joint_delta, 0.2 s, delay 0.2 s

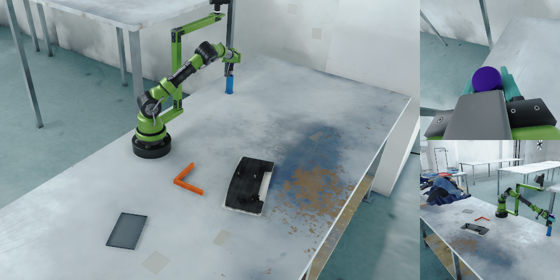R joints -56 50 43 79 38 19 -91, -33 668 184, -47 75 -47, 85 53 -1, 42. Camera 996 -1009 1005, -47 68 -56, 81 58 3

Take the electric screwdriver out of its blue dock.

R497406474473402594626490
